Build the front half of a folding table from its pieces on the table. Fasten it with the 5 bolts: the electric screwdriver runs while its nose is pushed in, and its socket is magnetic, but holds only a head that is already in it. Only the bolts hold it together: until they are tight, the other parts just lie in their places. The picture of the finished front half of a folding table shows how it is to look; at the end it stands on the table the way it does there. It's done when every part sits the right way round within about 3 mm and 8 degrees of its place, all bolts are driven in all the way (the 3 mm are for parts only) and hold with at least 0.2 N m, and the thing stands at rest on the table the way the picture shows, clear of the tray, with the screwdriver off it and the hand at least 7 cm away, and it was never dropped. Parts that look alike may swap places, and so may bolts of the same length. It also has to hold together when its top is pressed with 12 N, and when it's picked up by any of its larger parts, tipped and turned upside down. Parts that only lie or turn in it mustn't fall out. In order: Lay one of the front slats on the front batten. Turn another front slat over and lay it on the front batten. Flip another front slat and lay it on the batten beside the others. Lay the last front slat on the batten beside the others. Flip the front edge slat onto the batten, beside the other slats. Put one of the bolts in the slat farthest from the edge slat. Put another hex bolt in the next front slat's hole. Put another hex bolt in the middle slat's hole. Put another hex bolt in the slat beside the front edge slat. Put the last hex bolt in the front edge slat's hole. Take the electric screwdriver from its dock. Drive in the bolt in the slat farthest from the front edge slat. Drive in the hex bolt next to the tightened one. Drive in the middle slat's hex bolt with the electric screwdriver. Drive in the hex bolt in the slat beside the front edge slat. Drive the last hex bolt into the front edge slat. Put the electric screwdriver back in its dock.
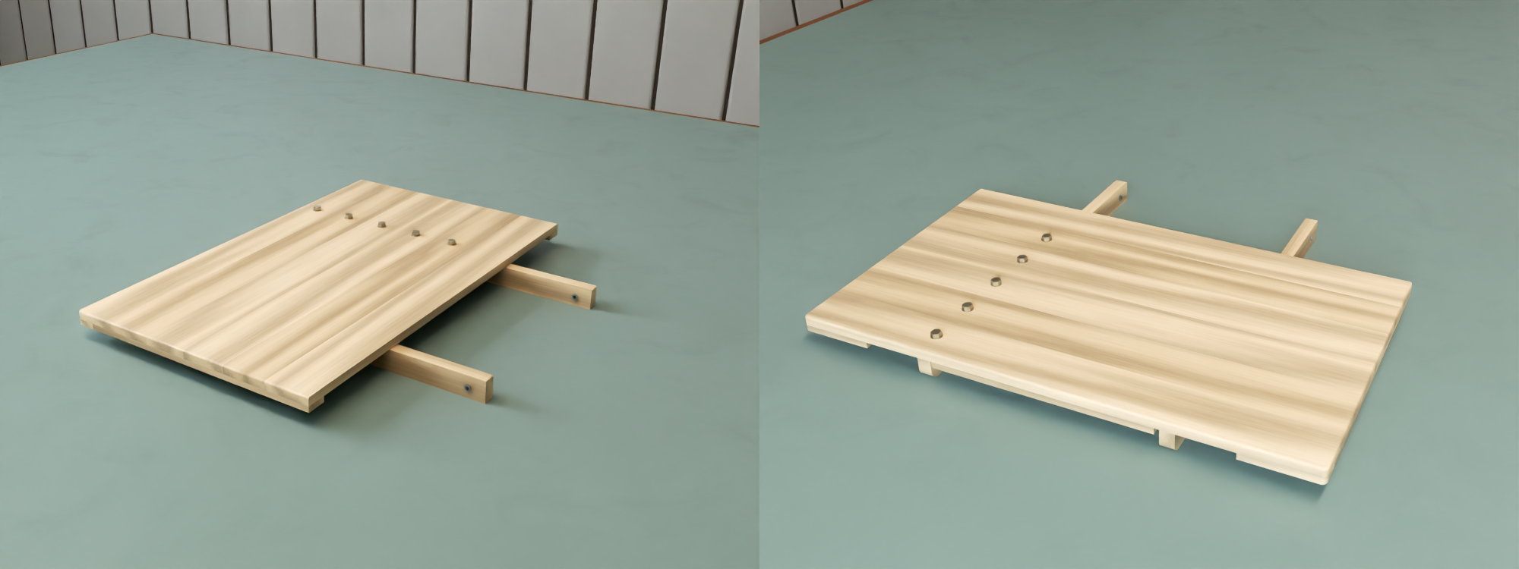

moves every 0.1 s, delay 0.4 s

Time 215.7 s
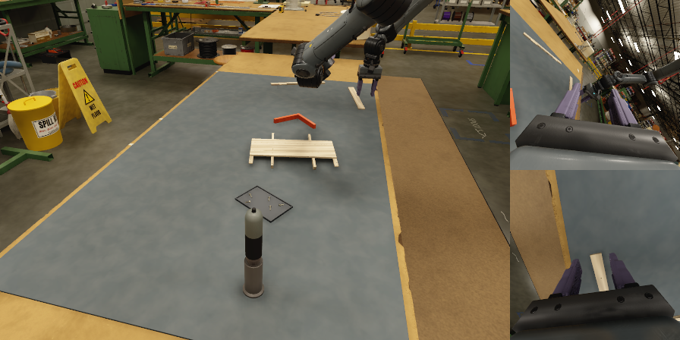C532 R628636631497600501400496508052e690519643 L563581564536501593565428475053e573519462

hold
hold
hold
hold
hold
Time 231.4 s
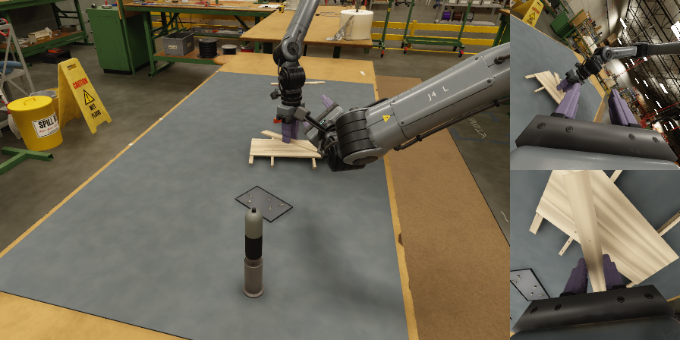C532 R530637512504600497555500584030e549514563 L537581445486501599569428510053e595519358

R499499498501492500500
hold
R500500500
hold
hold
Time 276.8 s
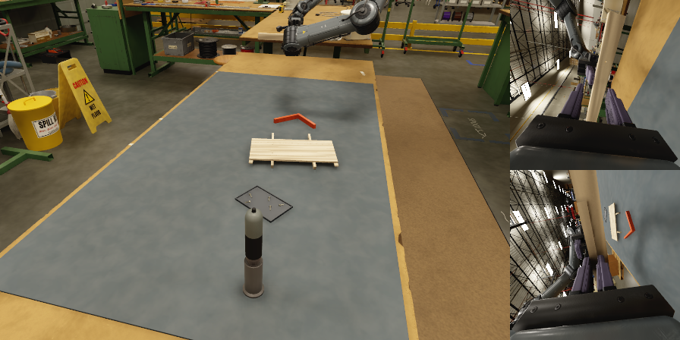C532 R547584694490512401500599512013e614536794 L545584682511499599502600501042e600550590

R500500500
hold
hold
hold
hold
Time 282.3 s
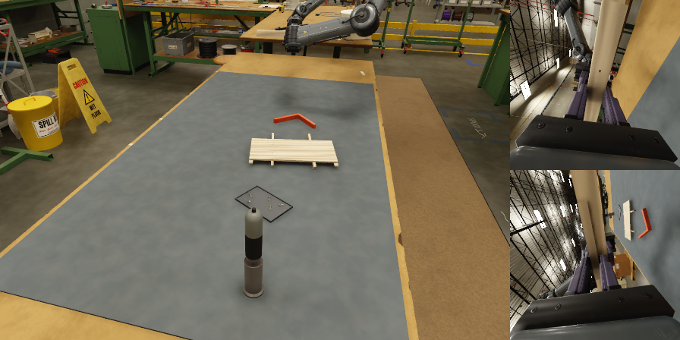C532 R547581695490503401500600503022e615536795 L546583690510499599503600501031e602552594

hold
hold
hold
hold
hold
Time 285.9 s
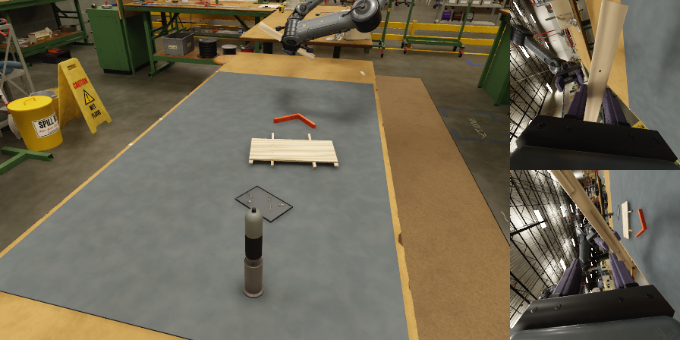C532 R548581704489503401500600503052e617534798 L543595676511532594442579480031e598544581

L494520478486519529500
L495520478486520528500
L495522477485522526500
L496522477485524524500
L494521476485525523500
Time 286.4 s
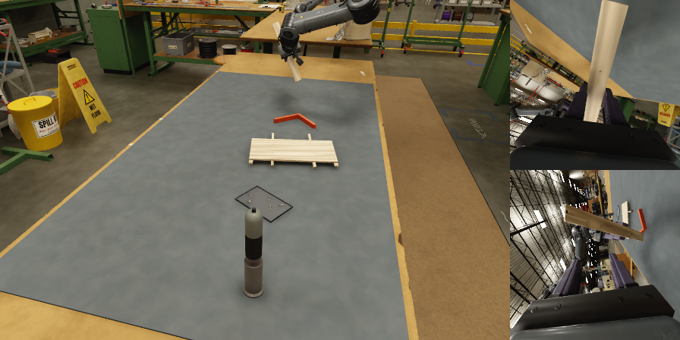C532 R548581704489503401500600503052e617534798 L540607664510562578404526492031e592536575

L494521476485527521500
L494521477484528519500
L494520478484529517500
L494520478484530515500
L494520477484531513500
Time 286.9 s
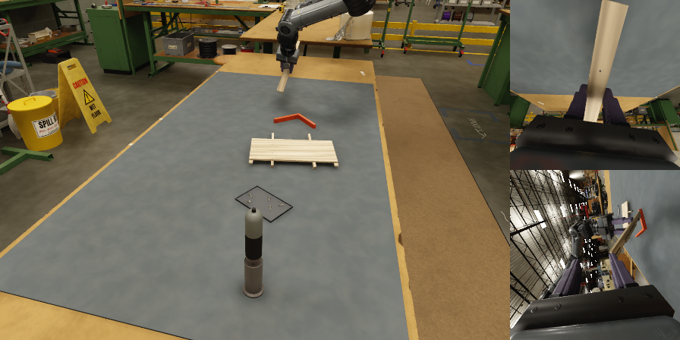C532 R548581704489503401500600503052e617534798 L537619651507585552408484537031e586530574

L495518477484532511500
L495517477484531509500
L494518479485530507500
L495514484487524504500
L496509489491517502500
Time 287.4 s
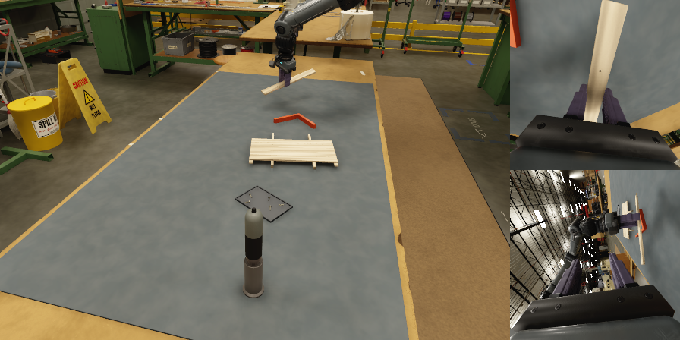C532 R548581704489503401500600503052e617534798 L534630638503598521452483586031e578527580

L498505494495510501500
L499502497
hold
hold
hold
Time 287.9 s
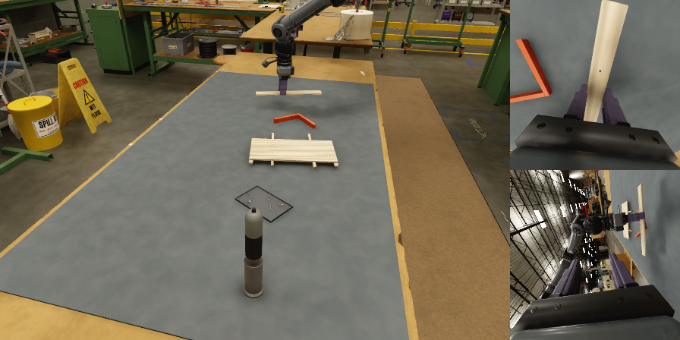C532 R548581704489503401500600503052e617534798 L531636631500600499491500600031e573526587

hold
B500503500
B499509499
B497516498
B496523498
B495530497
B494537496
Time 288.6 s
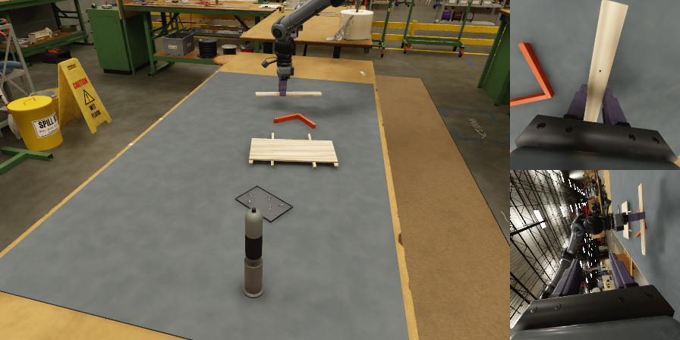C532 R547581703489503401500600503052e617534796 L531636630500600499491501600031e573526586

B493543496
B493548496
B492552495
B491557494
B491561494
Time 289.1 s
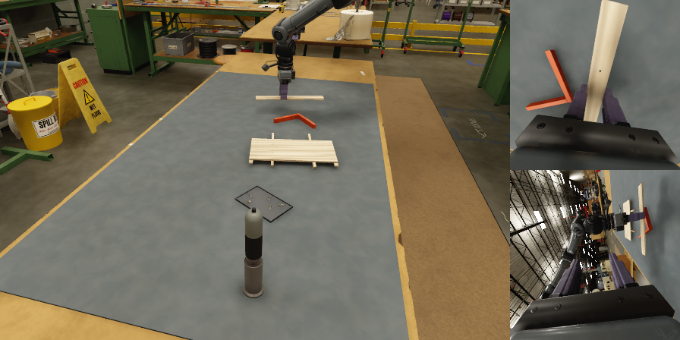C532 R549581686488503401500600503052e620534779 L532636613500600499492501600031e573526568

B490564494
B490566493
B490568493
B489569493
B489568493
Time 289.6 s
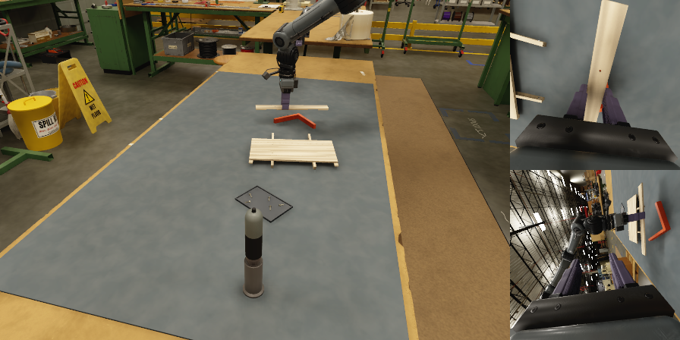C532 R550581655486503401500600503052e623534746 L531636582500600499494501600031e572526537

B490568493
B490567494
R499500500 B490564494
B490562494
B491558494
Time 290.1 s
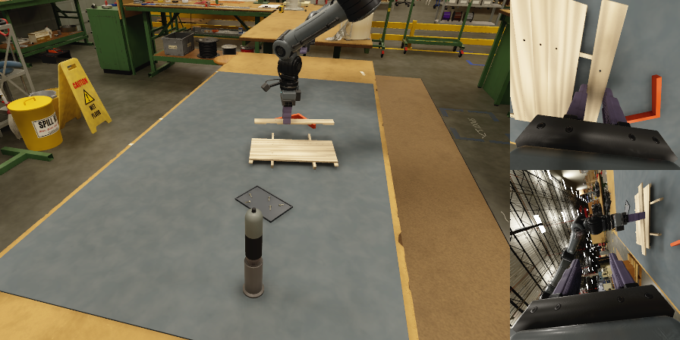C532 R551581619483503401500600503052e626534708 L530636547500600499497501600031e569526501

B492554494
B492549495
B493544496
B494538496
B495532497
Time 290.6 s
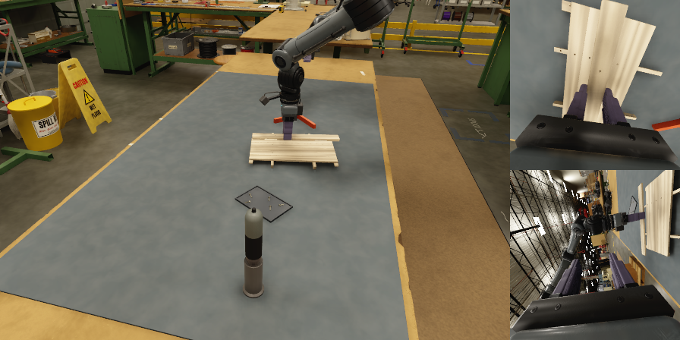C532 R551581587481503402500600503052e628534675 L528636515500600499499501600031e566526468

B496525498
B497518498
B498511499
hold
hold
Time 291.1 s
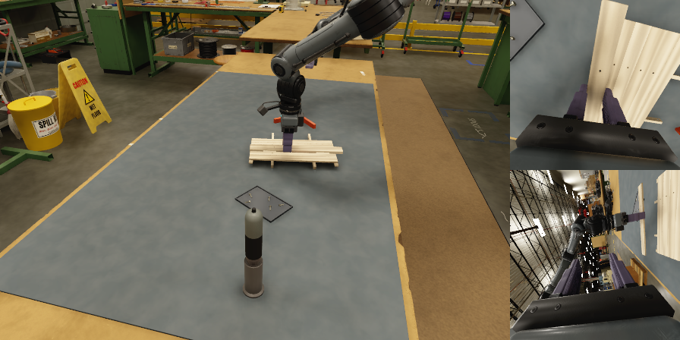C532 R551581568480503402500600503052e629534654 L527636496500600499501501600031e565526449

hold
hold
hold
hold
hold
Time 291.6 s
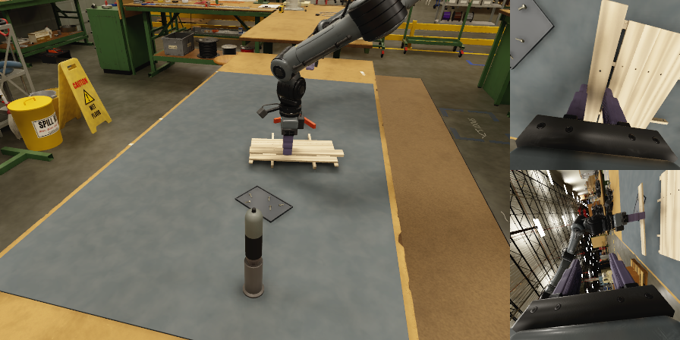C532 R551581566479503402500600503052e629534652 L527636494500600499501501600031e564526446

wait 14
L500502501501500500500
L499506503502500500500
L499513506504501500500
L499521510506501500500
L499523509506500500500
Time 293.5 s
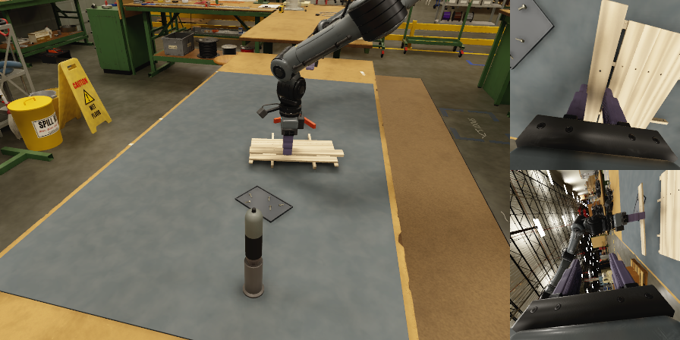C532 R550581566479503402500600503052e629534652 L527637494500600500501500600031e564526446

L499520507505500500500
L499514504503501500500
L500508502
L500504500501500500500
L500503500
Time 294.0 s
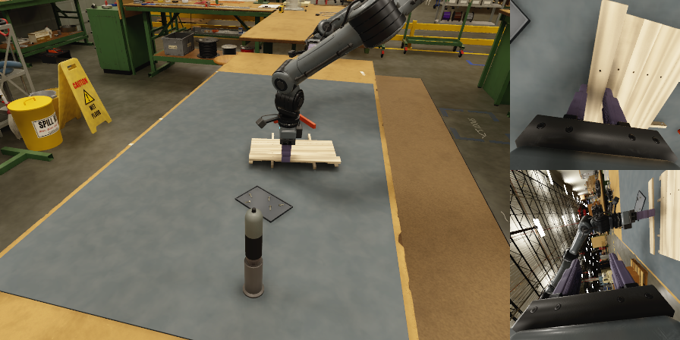C532 R551581566479503402500600503052e629534652 L526647498500600509502491600031e566531452

L499503500
L499503501
L499503500
hold
hold
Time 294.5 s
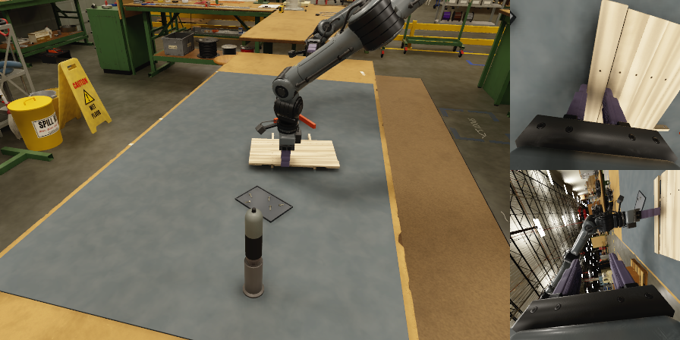C532 R551581566480503402500600503052e629534652 L526650498500599511503489599031e567533454

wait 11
L500499500
L500498500
L500498501
L500499501
L500500502
hold
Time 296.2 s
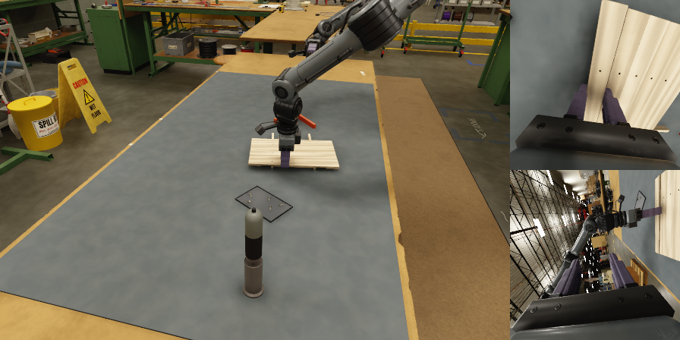C532 R551581566479503402500600503052e629534652 L526650499500599511503489599031e567533454

L500500502
L500500501500499500508
hold
hold
hold
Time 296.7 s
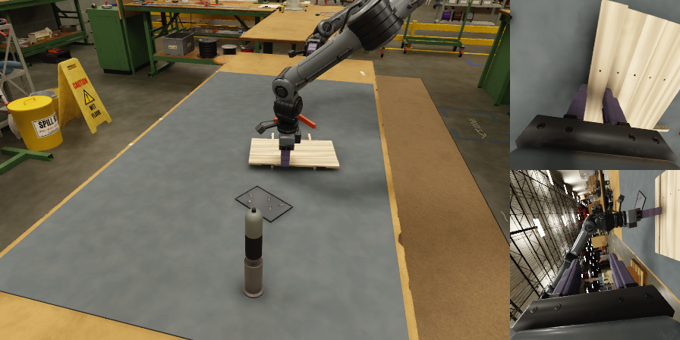C532 R551581566479503402500600503052e629534652 L526650499500599511503489599031e567533455

hold
hold
hold
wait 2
L500498500495500500500
L500495500489500501500
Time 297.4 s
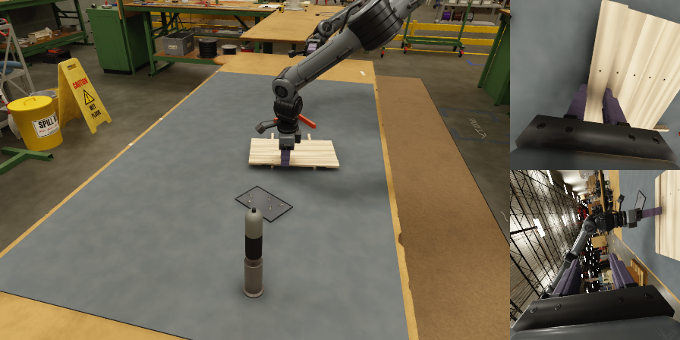C532 R551581566479503402500600503052e629534652 L526650499500599511502489599039e567533455

L501495510491500501500
L503498519496500500500
L503502516
L500504507
L499505500
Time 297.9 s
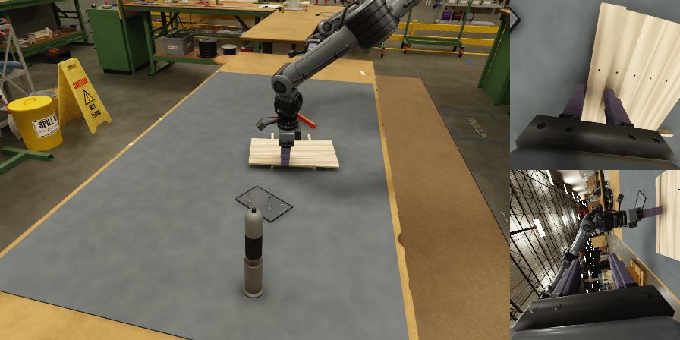C532 R550581566479503402500600503052e629534652 L526648501499600500502500600039e565532460

L499506500
hold
hold
hold
hold
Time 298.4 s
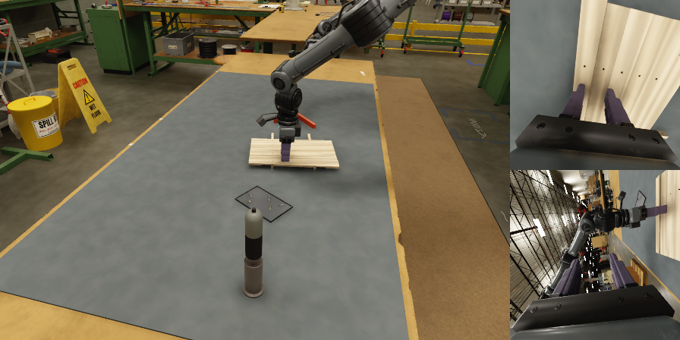C532 R551581566480503402500600503052e629534652 L527649506500600499502501600039e565533465

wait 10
L500505500
L500504501
L501503500
L501502499
L501502498
L501502497
L501502496
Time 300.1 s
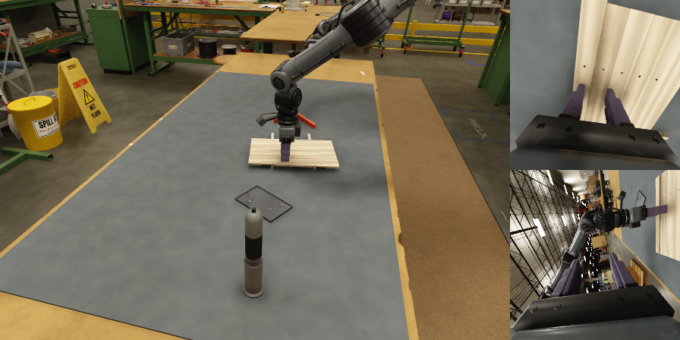C532 R550581566480503402500600503052e629534652 L526649506500600498502502600039e565533465

L501503496
L502501497
L502499498
L500499501
L497499505
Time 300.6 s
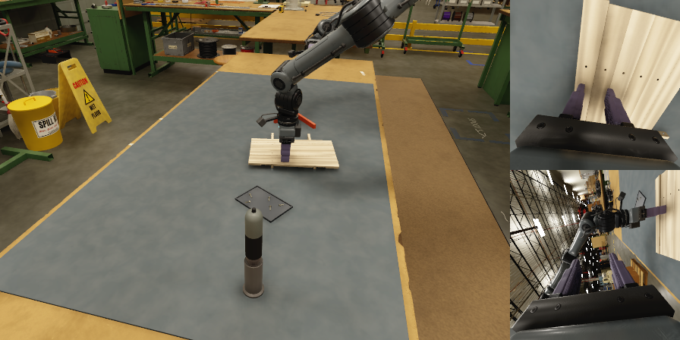C532 R550581566479503402500600503052e629534652 L526649505499600499502501600038e565533463

L498501505
L499503502
L500504500
L500505499
hold
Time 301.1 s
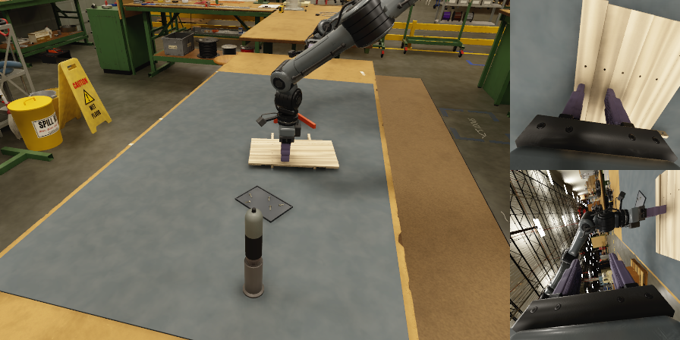C532 R550581566479503402500600503052e629534652 L526649506499600499502501600039e565533464

L501505499
hold
hold
hold
hold
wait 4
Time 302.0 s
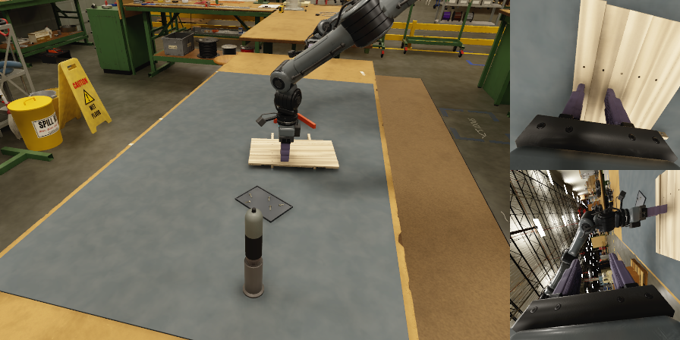C532 R550581566479503402500600503052e629534652 L526649506499600499502501600039e565533465

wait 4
L501503499
L501499498
L504498494503500500500
L508498488506500500500
L511500484507500499500
L510502487507500499500
L506504494
L503505500502500500500
L502503504
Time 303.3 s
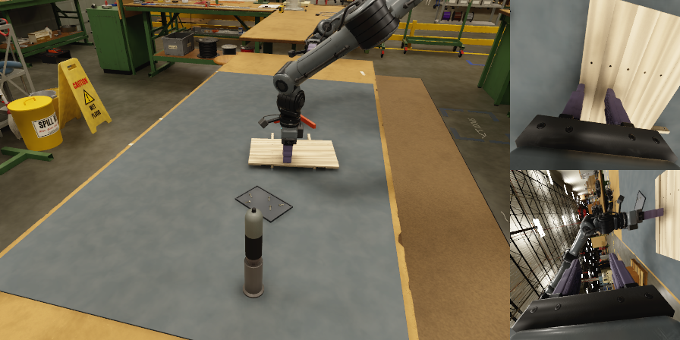C532 R551581566480503402500600503052e629534652 L529649501500600505502495600039e567532454

L500501504
hold
hold
L499498499
L499494498499500500500
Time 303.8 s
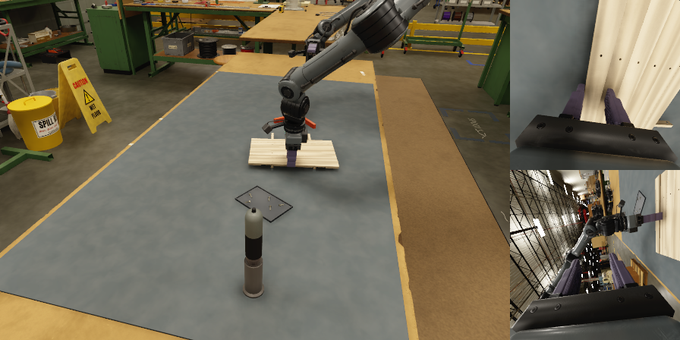C532 R551581566479503402500600503052e629534652 L531650500500600510502490599039e568533452

L495494502497500500500
L491497510495500500500
L490500514494500501500
L491501512494500501500
L495502506495500500500
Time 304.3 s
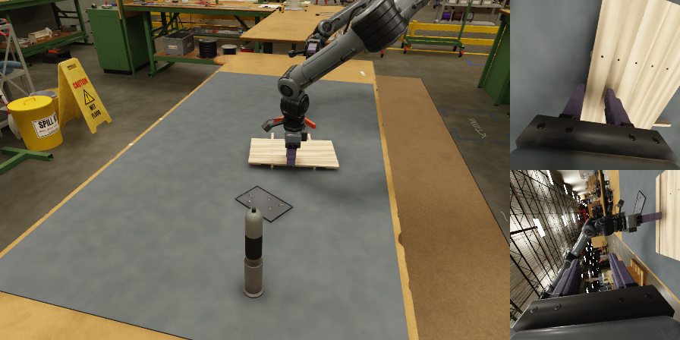C532 R551581566480503402500600503052e629534652 L530648500500600508502492600039e567532452

L498504502
L500505500
L501506500
hold
hold
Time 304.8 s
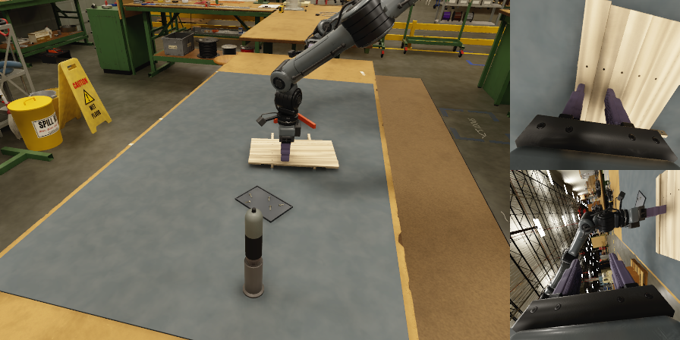C532 R550581566479503402500600503052e629534652 L526649505500600499502501600039e565533464

hold
hold
hold
hold
hold
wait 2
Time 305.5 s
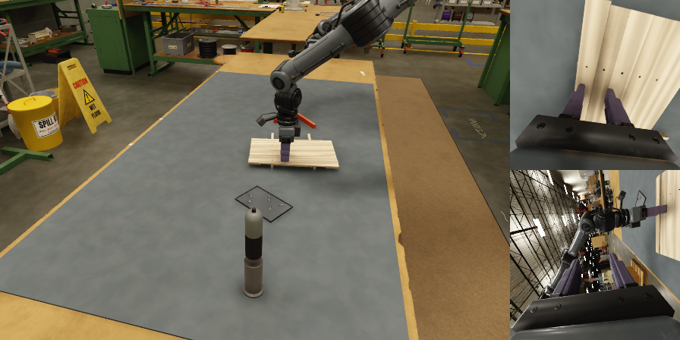C532 R550581566479503402500600503052e629534652 L526649505500600498502502600039e565533465

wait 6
L501504500
L501503499
L500502499
L500502498
L501502497
L501502496
L501502496
hold
L501501498
L501500498
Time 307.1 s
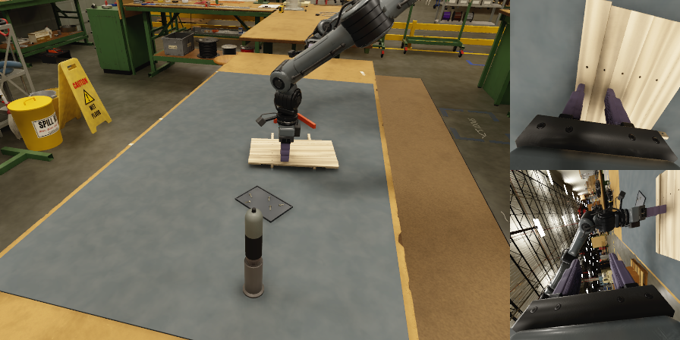C532 R550581566479503402500600503052e629534652 L526649505499600499502501600038e565533464

L501498499
L500497503
L499499506
L499502506
L500504503
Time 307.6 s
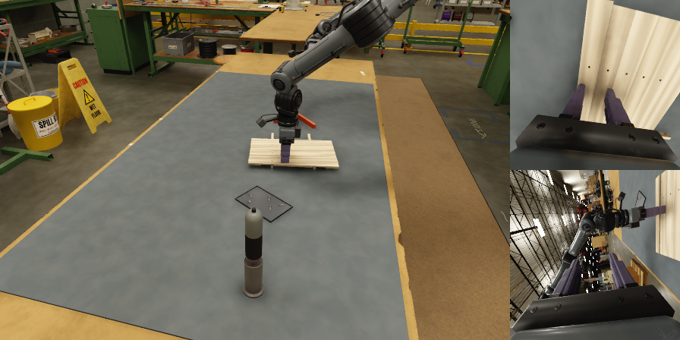C532 R550581566479503402500600503052e629534652 L526649504499600499502501600039e565533463

L500504501
L501505500
L501505500
hold
hold
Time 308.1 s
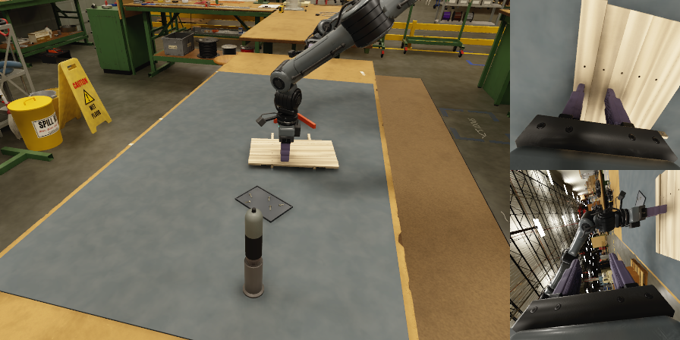C532 R550581566479503402500600503052e629534652 L526649505500600499502501600039e565533465

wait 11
L501504500
L501500500502500500500
L503498496503500500500
L507498489505500500500
L510499484507500500500
L510502485507500499500
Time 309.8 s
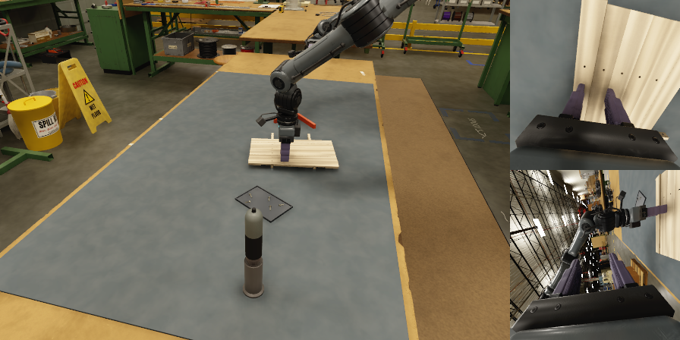C532 R550581566479503402500600503052e629534652 L526649505499600498502502600039e565533464

L507504491505500499500
L503504499
L501503503
L500502505
L500501503
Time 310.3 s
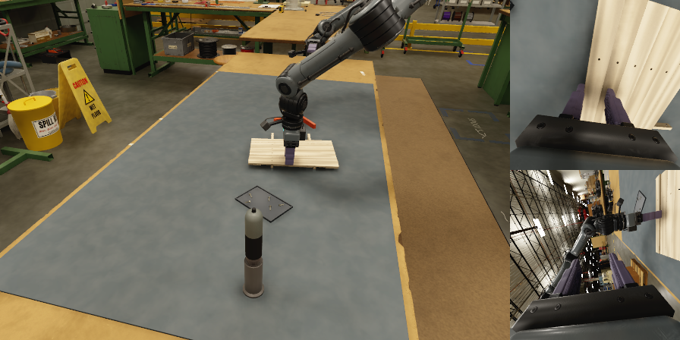C532 R551581566480503402500600503052e629534652 L530649499500600508502492600039e568533451

L500500501
L500498499
L499495498
L496493500498500500500
L492496509495500500500
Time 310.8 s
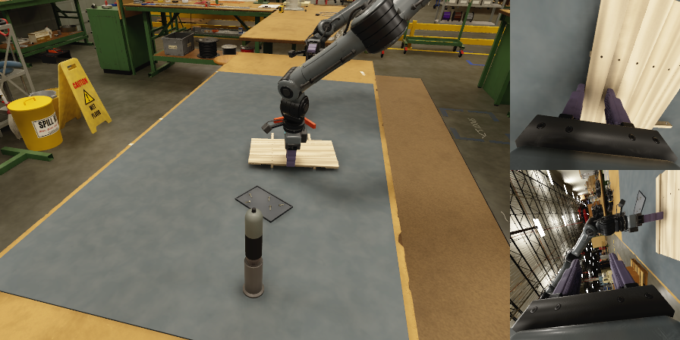C532 R551581566479503402500600503052e629534652 L531650500500600509502491600039e568533452

L490500515494500500500
L491501514494500501500
L493502508495500501500
L496504502
L499504500
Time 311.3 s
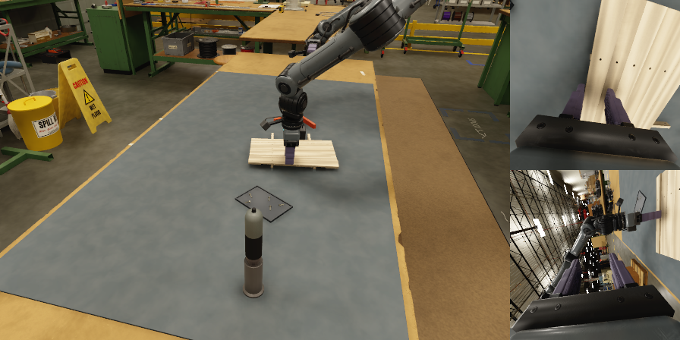C532 R550581566480503402500600503052e629534652 L528648502500600505502495600039e566533458

L500505499
L500506499
hold
hold
hold
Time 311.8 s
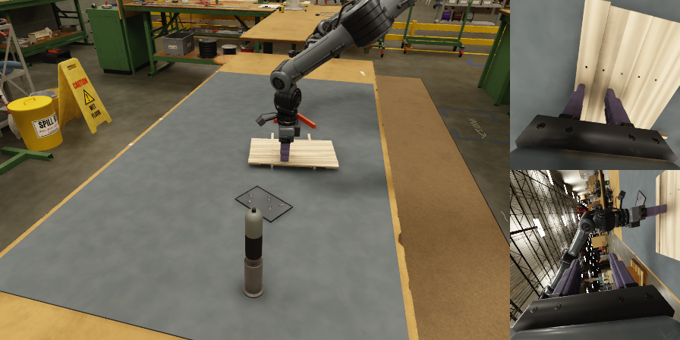C532 R551581566479503402500600503052e629534652 L526649505500600499502501600038e565533465

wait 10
L500505499
L500503500
L500502499
L500501499
L500501498
L500501497
L501501496
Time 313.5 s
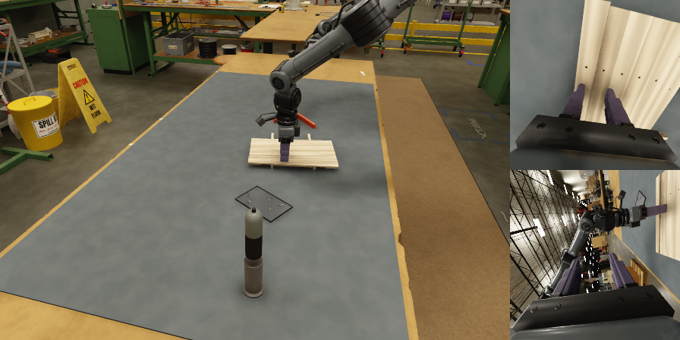C532 R551581566479503402500600503052e629534652 L526649505500600498502502600039e565533465

L501500497
L501500498
L501501498
L501500498
L500498499
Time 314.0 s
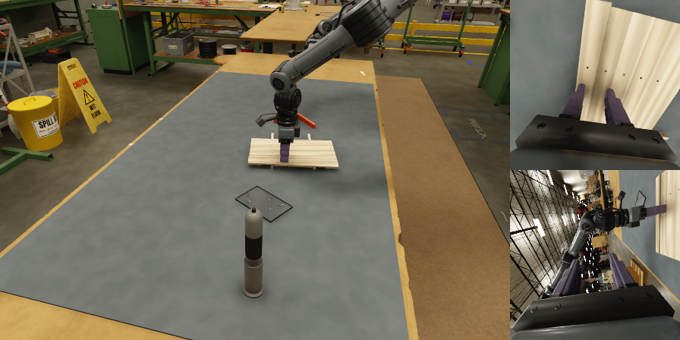C532 R550581566479503402500600503052e629534652 L526649504499600499502501600039e565533463

L499497502
L500499506
L500501506
L500503503
L500504501
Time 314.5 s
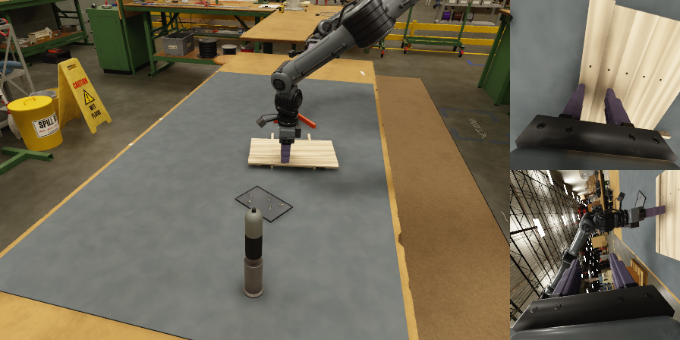C532 R551581566479503402500600503052e629534652 L526649503499600499502501600039e565533462

L500505501
hold
L500505500
hold
hold
